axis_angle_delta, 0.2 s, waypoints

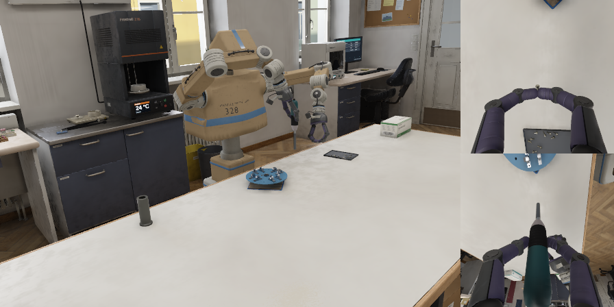R 451 9 266, 15 36 -92, -94 35 -1, 24, tips 0 -19 145, 0 21 146. L 455 175 110, 28 -36 -89, -96 -4 -29, 0, tips 0 7 129, 0 -6 130. Base. Camera 1536 -1215 643, -75 59 -31, 63 77 -7

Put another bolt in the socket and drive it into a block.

right position: 0.0 0.0 0.1; gripper: 0.9; thumb: 0.0 2.9 -1.5; index: 0.0 -3.9 -2.1
left position: -0.1 -0.6 0.0; rotation: -0.86 -0.50 0.09 5.0; thumb: 0.0 -0.2 -0.1; index: 0.0 0.4 -0.3
base: 0.0 0.0 0.0
